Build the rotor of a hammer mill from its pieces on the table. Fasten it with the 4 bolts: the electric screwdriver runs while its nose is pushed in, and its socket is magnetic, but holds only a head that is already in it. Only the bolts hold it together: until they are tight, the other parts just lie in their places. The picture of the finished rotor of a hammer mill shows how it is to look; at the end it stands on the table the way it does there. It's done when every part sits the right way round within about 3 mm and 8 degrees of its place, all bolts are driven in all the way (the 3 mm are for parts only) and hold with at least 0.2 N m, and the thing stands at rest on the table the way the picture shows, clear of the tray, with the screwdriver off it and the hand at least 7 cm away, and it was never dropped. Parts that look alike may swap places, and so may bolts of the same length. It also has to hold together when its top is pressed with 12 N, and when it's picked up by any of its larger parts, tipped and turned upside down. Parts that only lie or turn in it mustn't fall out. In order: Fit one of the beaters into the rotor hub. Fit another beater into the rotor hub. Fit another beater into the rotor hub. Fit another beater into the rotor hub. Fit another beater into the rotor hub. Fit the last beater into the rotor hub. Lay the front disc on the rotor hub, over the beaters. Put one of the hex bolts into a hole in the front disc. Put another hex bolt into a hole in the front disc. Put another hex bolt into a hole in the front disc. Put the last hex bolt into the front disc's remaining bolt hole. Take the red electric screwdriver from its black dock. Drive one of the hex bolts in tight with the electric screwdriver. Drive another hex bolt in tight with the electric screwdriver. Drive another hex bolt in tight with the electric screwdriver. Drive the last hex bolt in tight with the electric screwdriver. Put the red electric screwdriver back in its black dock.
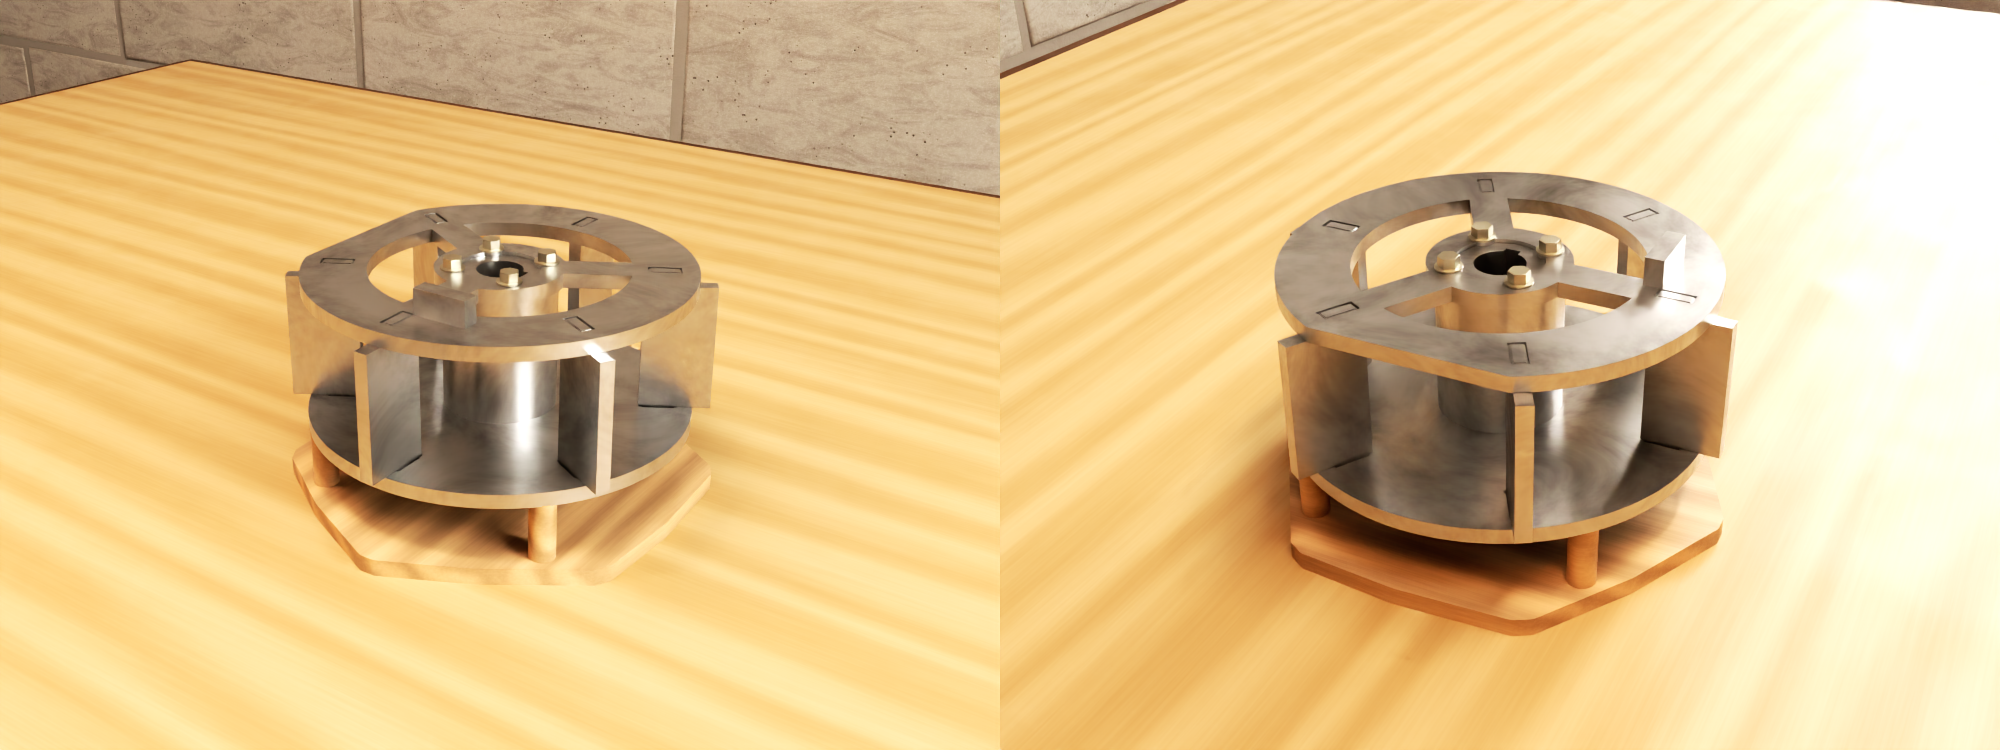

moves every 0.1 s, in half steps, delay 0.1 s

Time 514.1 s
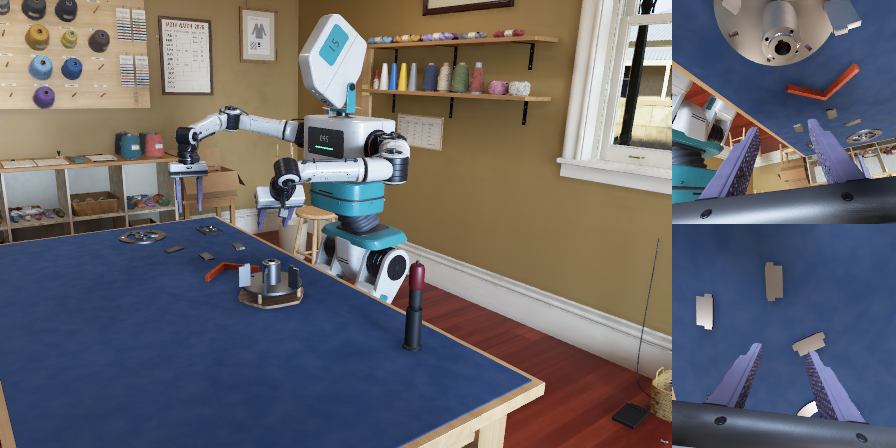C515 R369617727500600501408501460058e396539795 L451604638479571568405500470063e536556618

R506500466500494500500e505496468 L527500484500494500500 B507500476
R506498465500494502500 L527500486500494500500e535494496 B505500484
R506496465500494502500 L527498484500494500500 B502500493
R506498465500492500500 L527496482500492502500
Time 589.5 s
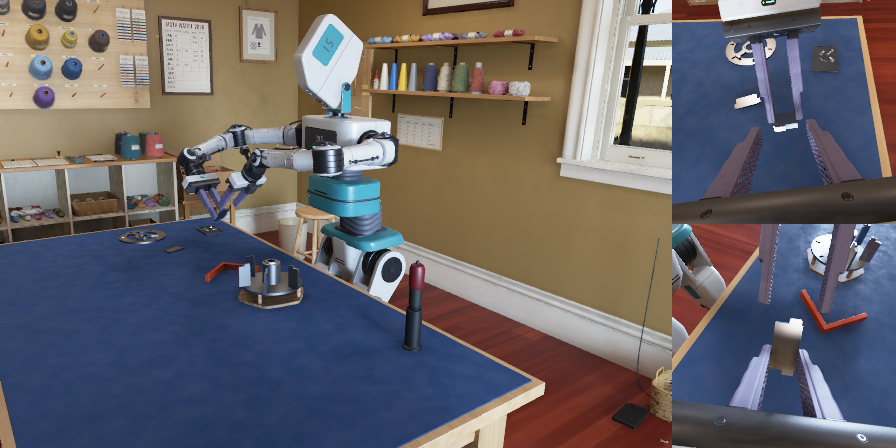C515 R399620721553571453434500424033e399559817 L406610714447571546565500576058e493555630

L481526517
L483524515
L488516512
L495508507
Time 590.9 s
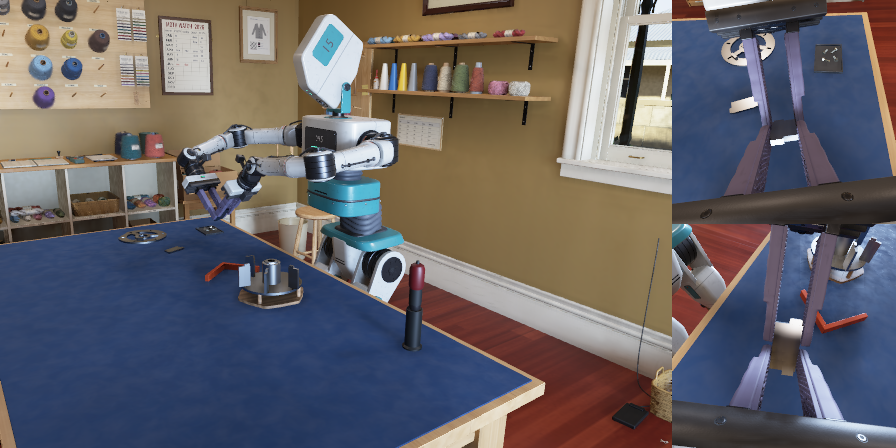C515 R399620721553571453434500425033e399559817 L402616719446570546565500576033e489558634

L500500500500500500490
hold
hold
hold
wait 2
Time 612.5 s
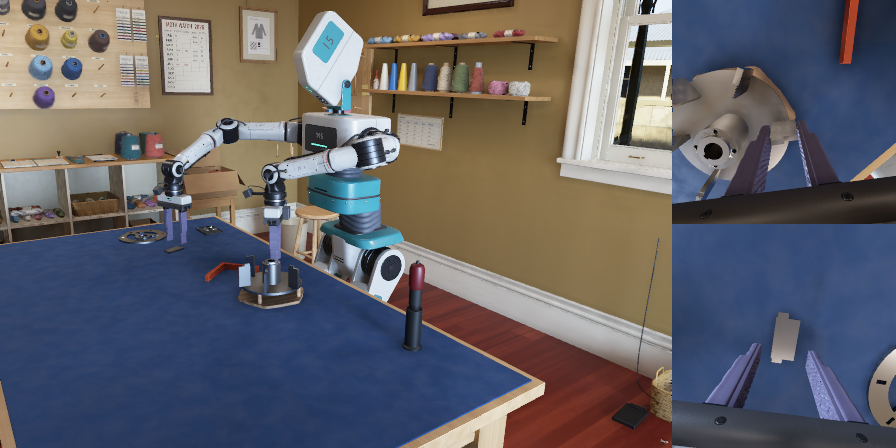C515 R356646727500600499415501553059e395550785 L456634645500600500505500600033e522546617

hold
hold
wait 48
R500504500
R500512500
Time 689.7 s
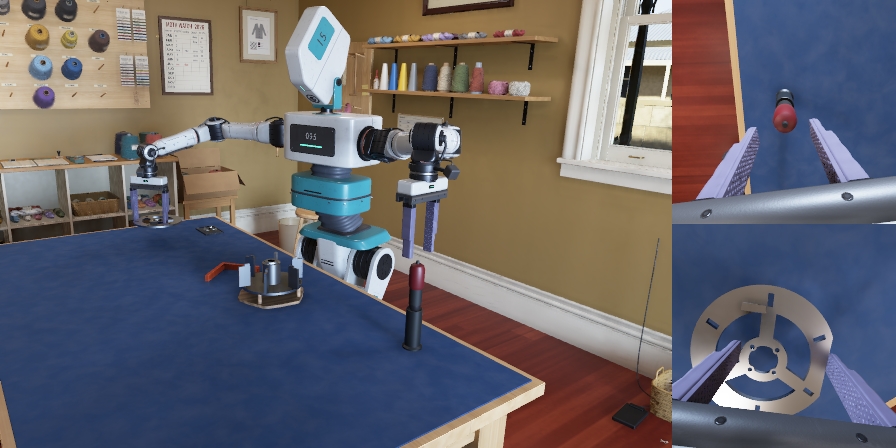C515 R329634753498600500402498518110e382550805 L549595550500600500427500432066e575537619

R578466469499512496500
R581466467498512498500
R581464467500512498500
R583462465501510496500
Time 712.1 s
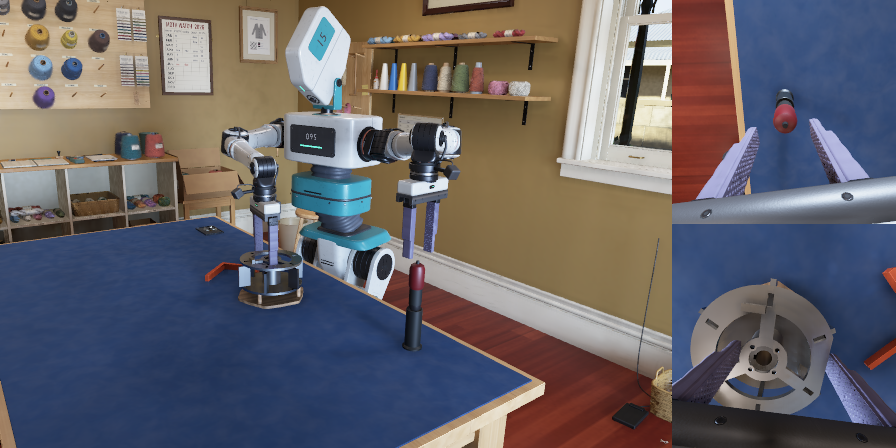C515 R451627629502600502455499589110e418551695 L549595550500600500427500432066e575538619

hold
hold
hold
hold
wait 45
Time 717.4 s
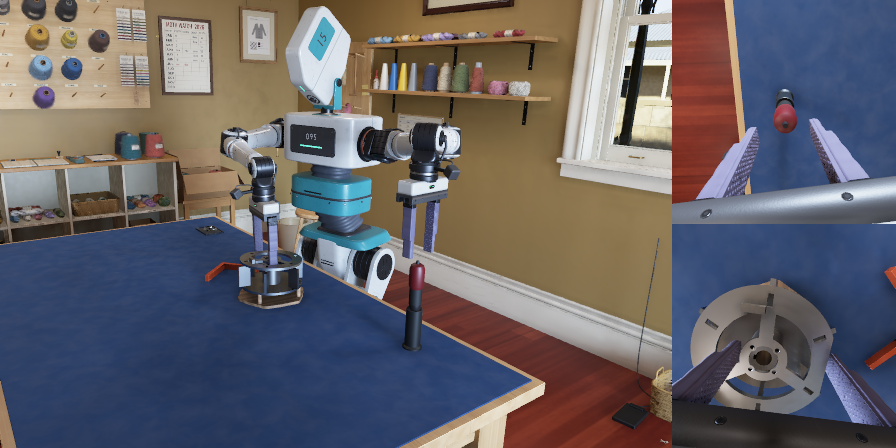C515 R451627630504600502455500589110e417551696 L549595550500600500427500432066e575538619

hold
hold
R500494498
R500496498
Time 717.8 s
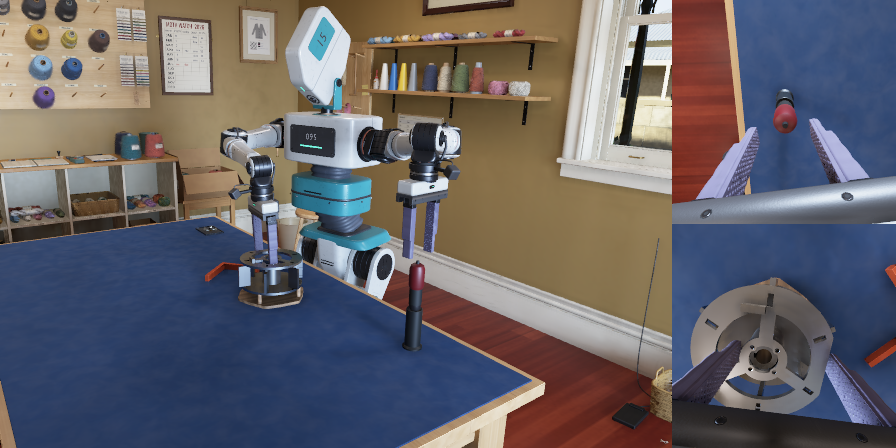C515 R451626629505600503455500589110e417551696 L549595550500600500427500432066e575538619

R500498500
R502498500
R500498500
R500498500
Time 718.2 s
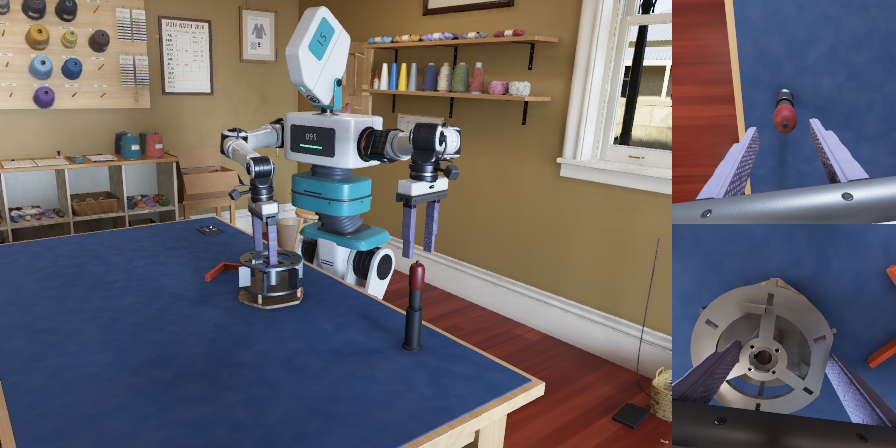C515 R451627629505600503455500589110e417551696 L549595550500600500427500432066e575538619

R500498500
R500498500
R500498500500500500500
hold
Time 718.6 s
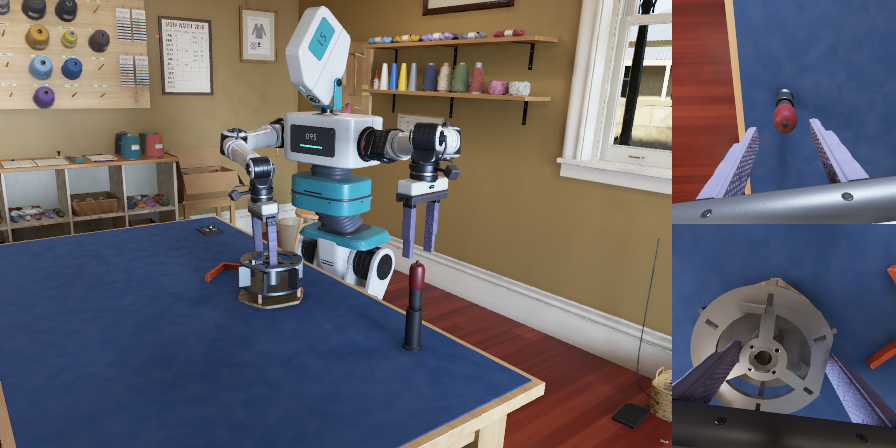C515 R451627629505600503455500589110e417552696 L549595550500600500427500432066e575538619

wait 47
R502498500
hold
R502498502502500500500
R502500502
R502502500500500500500
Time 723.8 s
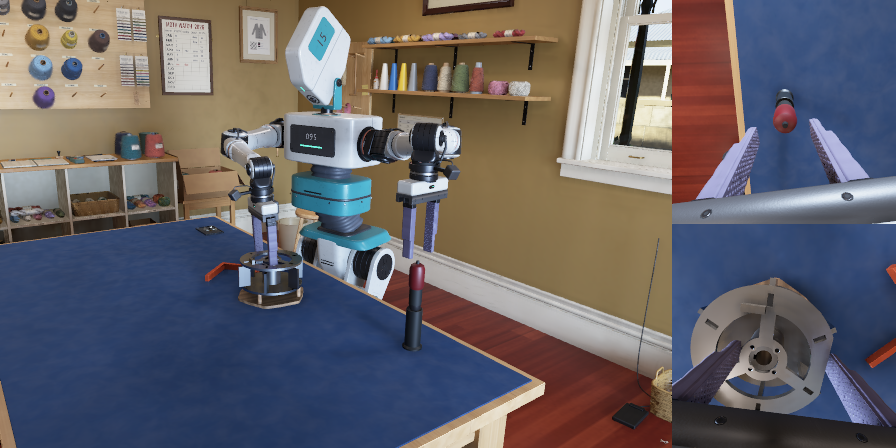C515 R451627629505600503455499589110e418552695 L549595550500600500427500432066e575538619

hold
hold
hold
hold
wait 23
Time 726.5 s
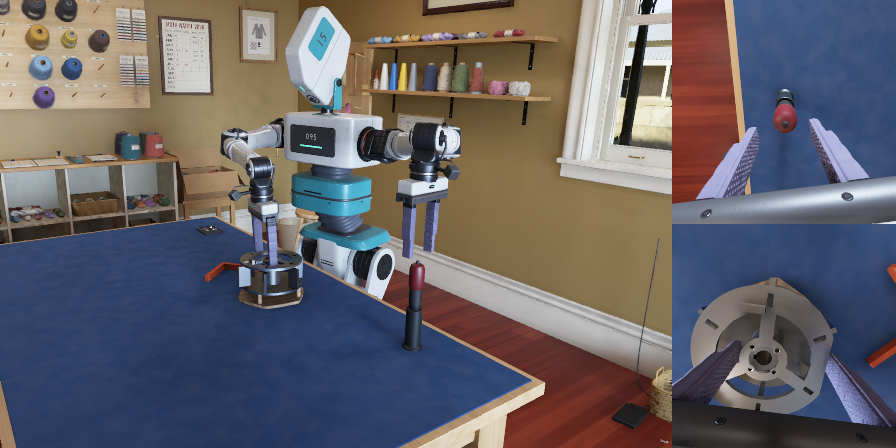C515 R451627629505600503455500589110e418552696 L549595550500600500427500432066e575538619

hold
hold
hold
hold
hold
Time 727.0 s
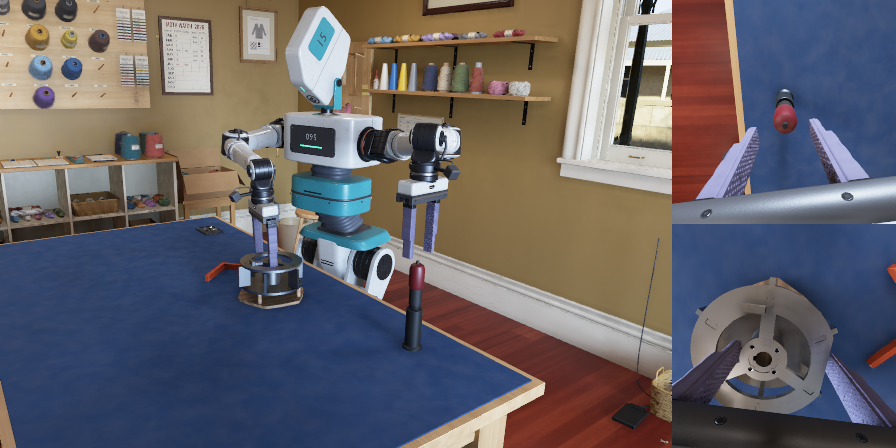C515 R451628629505600504455499589110e418552695 L549595550500600500427500432066e575538619

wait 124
R502488502
R500482502498500498500
R500482500
R500490500
R500496498
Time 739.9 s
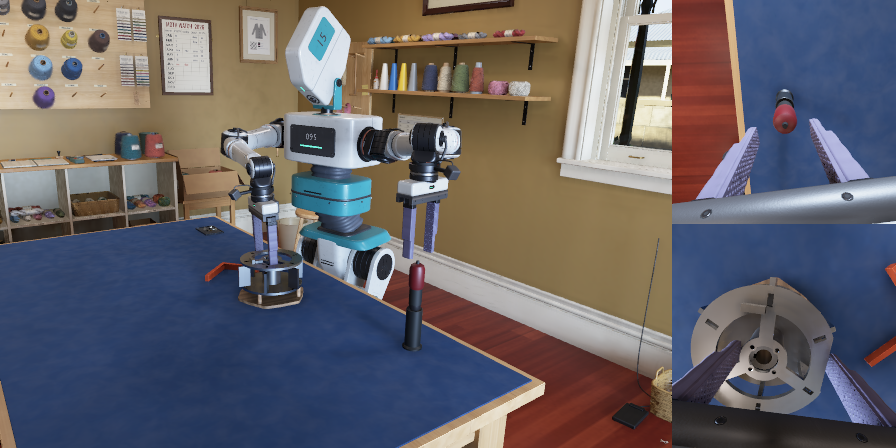C515 R451626630505600504455499589110e418551695 L549595550500600500427500432066e575538620

R500498498
R500498500
R500498500
R500498500
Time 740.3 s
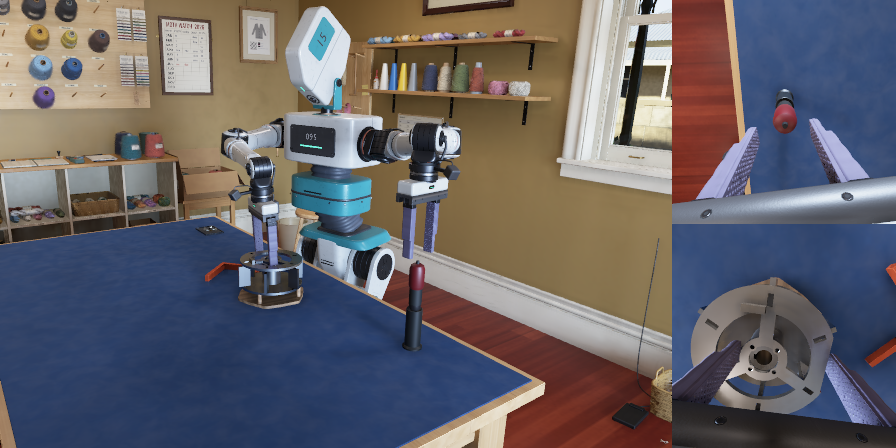C515 R451627629505600503455499589110e418552695 L549595550500600500427500432066e575538619

R502498500
hold
hold
hold
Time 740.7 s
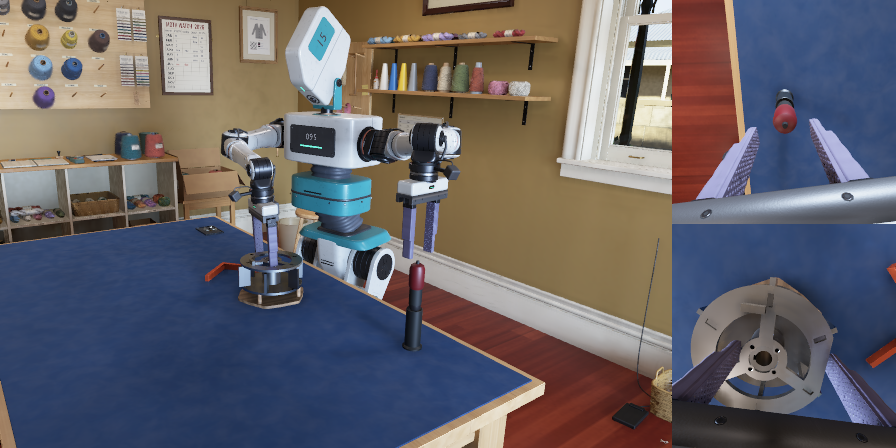C515 R451628629505600503455499589110e418552695 L549595550500600500427500432066e575538619

hold
hold
R500496500
R500500500
R500502500
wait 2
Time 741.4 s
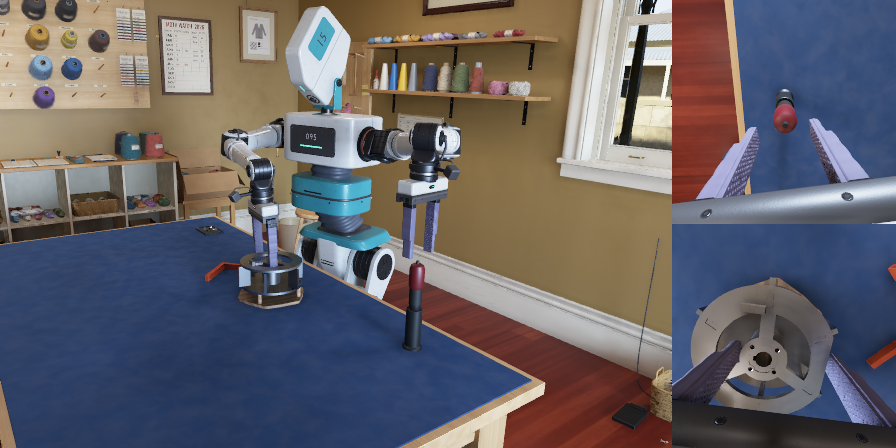C515 R451628629505600503455500589110e418552695 L549595550500600500427500432066e575538619

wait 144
R502504500500500500514
hold
hold
hold
hold
hold
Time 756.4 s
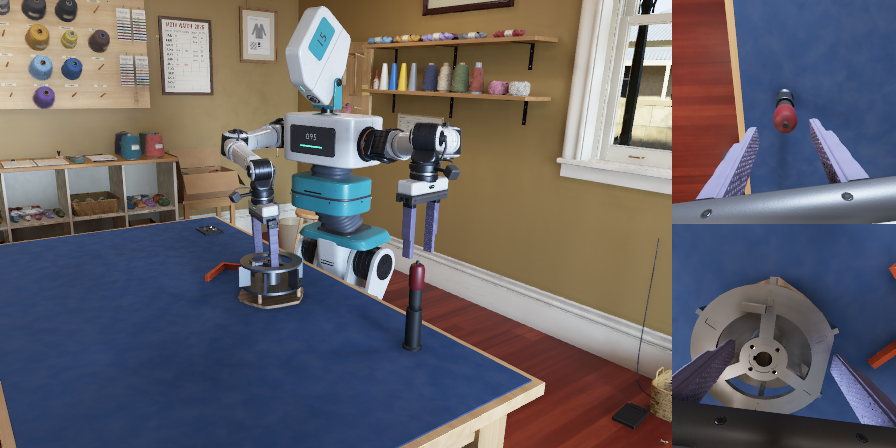C515 R451629629505600503455500589124e418553695 L549595550500600500427500432066e575538620

R498496500
R498490500
R498478500
R498466502
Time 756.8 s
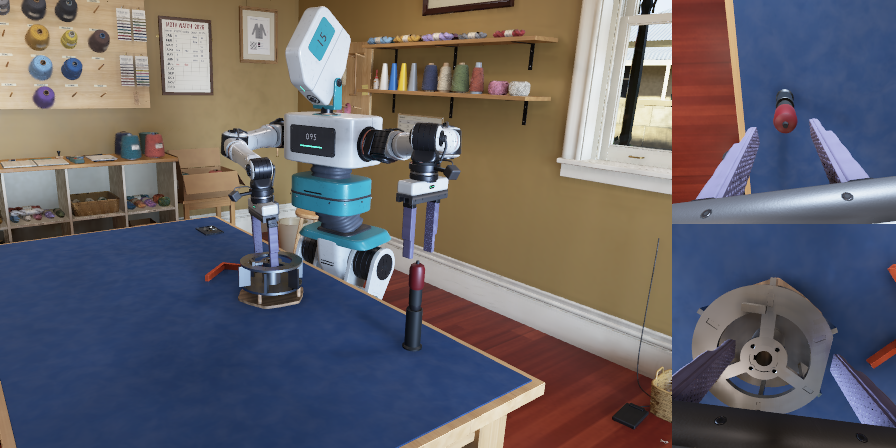C515 R451626629505600503455500589124e418551696 L549595550500600500427500432066e575538619

R490460510500500500460
R476464522500500500460
R459476536500502500460
R445492551
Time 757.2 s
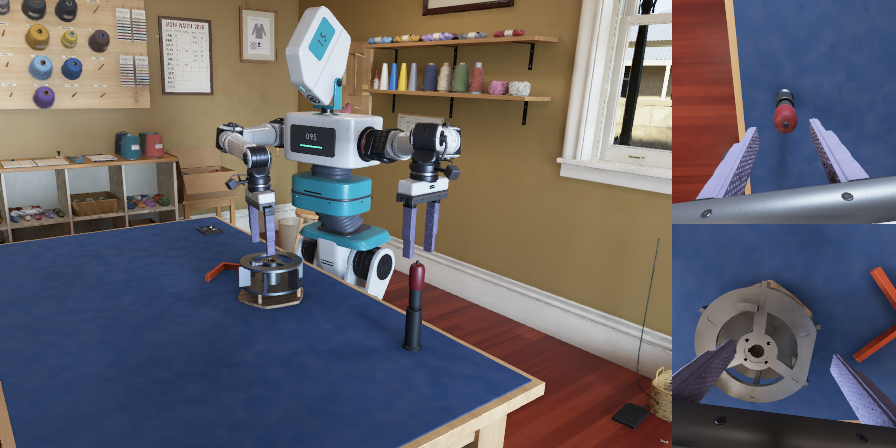C515 R446619634505600502456500590124e410547700 L550595550500600500427500432066e575538619

R434504564500500500500
R427508571500500500460
R425512572500500500460
R423514570500500500460e435496572
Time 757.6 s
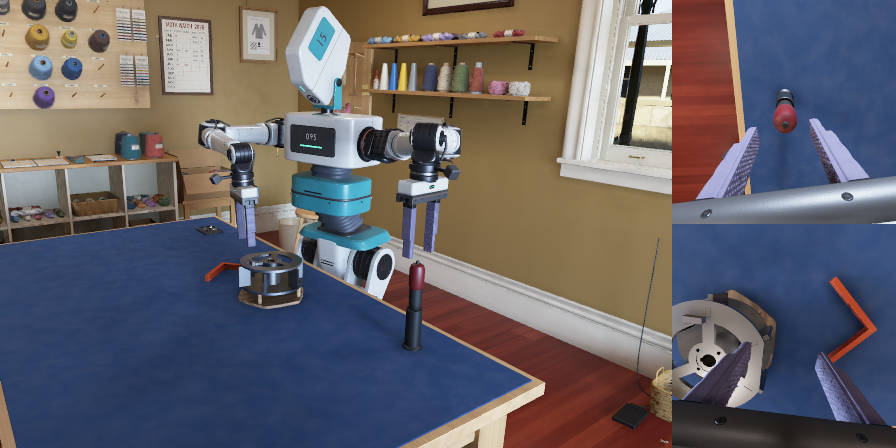C515 R430620649505600501456502590084e392546714 L549595550500600500427500432066e574538619

R425514568502500500460
R427514571500500500460
R428514575500500500472
R432512576
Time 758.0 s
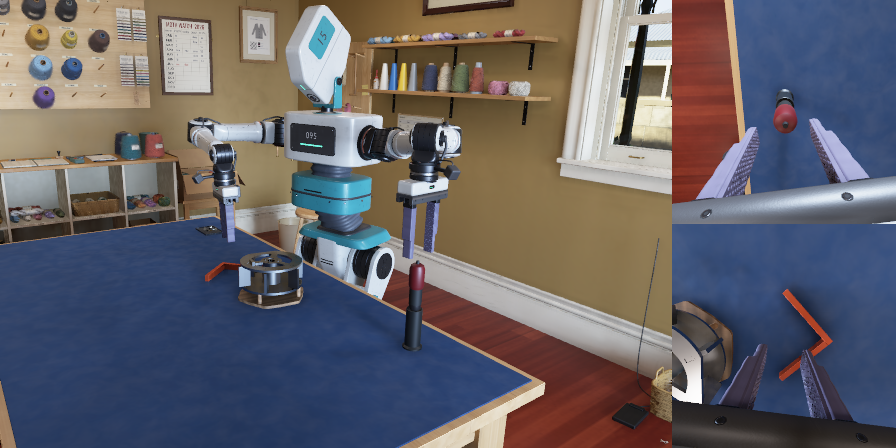C515 R414623664505600499456503590044e380546732 L549595550500600500427500432066e575537620

R442510577
R447510582500500500500
R452508589
R456508592500500502500
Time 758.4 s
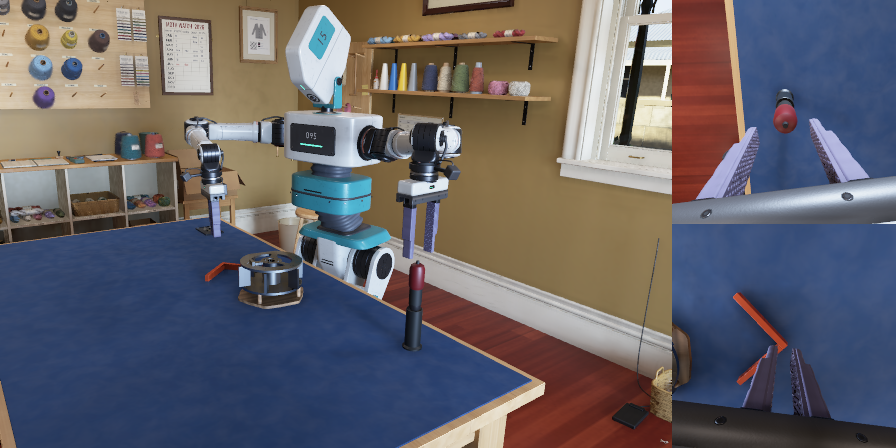C515 R403625680505600499456503590018e374547748 L549595550500600500427500432066e575537620

R456508590
R458510594500500500500
R459512597
R459512597500500500500
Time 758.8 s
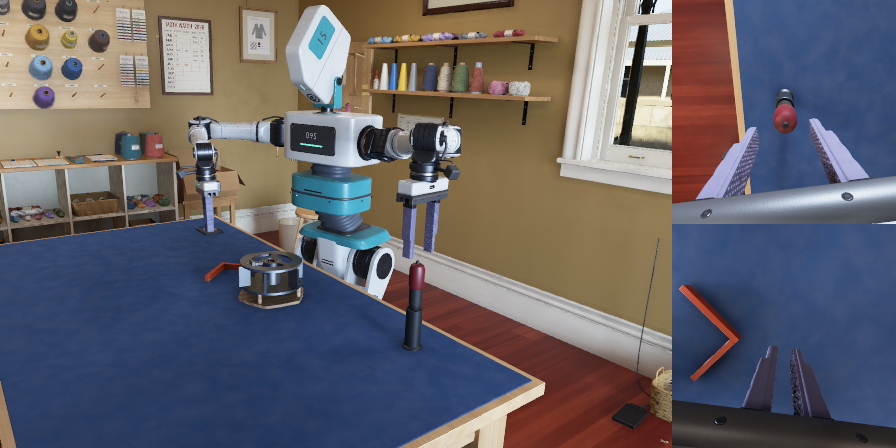C515 R393627701504600497456504590018e372548771 L549595550500600500427500432066e575537620

R460514595
R458516594500502500500
R460514595
R466512594500500500500
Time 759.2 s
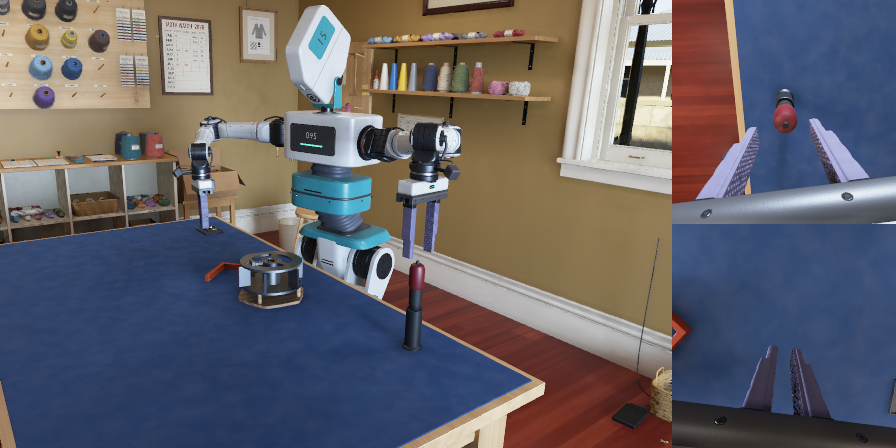C515 R383631725504600496457505590018e380550801 L549595550500600500427500432066e575537620

R474510595500500502500
R483510601500500502500e566506590
R491510602
R495508601500500500500e580506579
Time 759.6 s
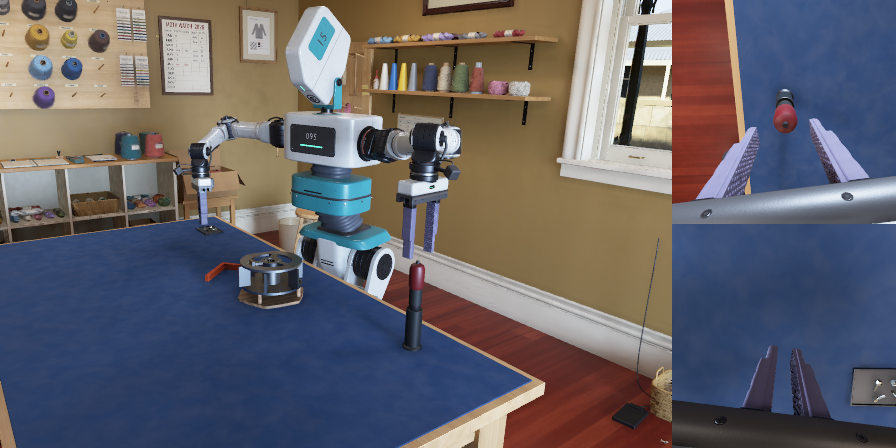C515 R378633747503600495456506590018e394550821 L550595550500600500427500432066e575538619

R497506599
R497510599500500500500e585502559
R495514599 Le502494500
R493514600500502500500e582500542
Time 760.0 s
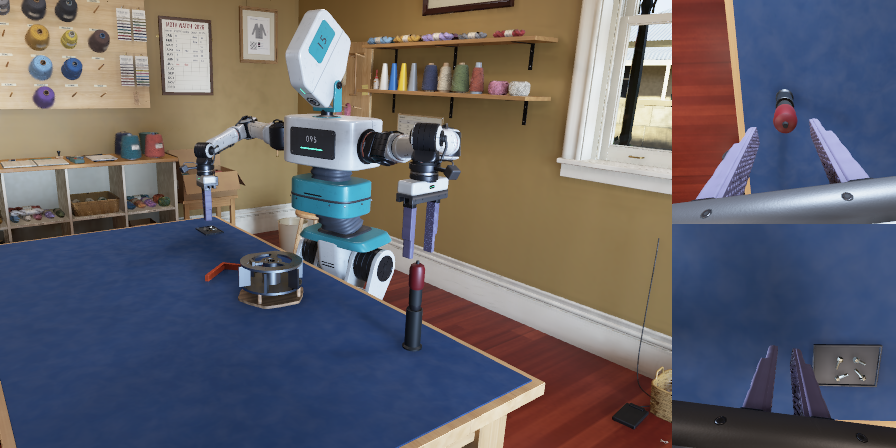C515 R377635769503600494456507590018e413549835 L550595550500600500427500432066e574539619

R494516596498502500500 Le502494500
R498524583e563508525
R499532563
R500540538
